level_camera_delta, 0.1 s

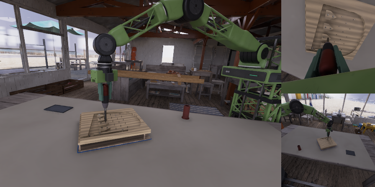R -155 208 617, 0 100 -1, 67 0 74, 32. Base. Camera 379, 1 26 96, 100 -5 0

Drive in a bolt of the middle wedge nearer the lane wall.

R500500500500500500468
